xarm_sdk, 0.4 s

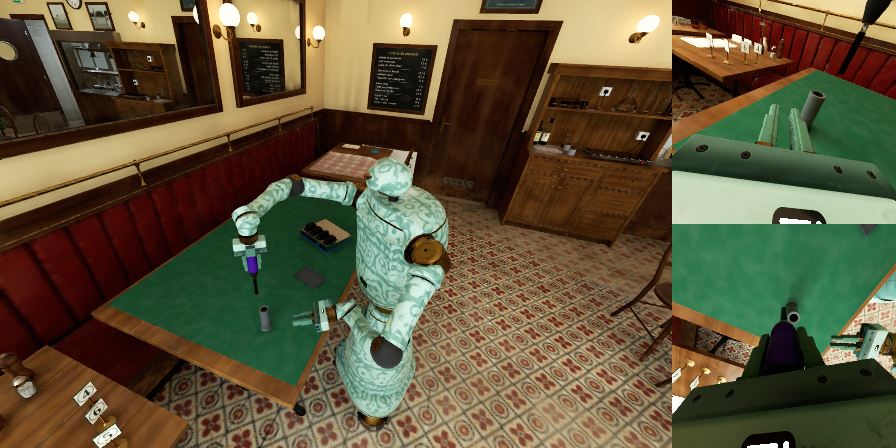R 587 -99 300, 0 0 -100, -100 9 0, 37. L 470 56 123, 95 -26 -15, -26 -97 0, 15. Base. Camera 650 765 996, -36 -78 -52, -92 39 4
right.set_servo_cartesian([586.6, -98.6, 300.5, 179.9, -0.2, -94.9])
right.set_gripper_position(283)
left.set_servo_cartesian([469.7, 56.0, 122.7, 179.2, -81.4, -14.3])
left.set_gripper_position(118)
base.move(0.0, 0.0, 0.0)

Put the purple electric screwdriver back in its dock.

right.set_servo_cartesian([574.5, -54.0, 282.2, 179.6, 0.0, -104.3])
right.set_gripper_position(211)
left.set_servo_cartesian([469.4, 56.0, 122.5, 179.2, -81.5, -14.4])
base.move(0.0, 0.1, 0.0)
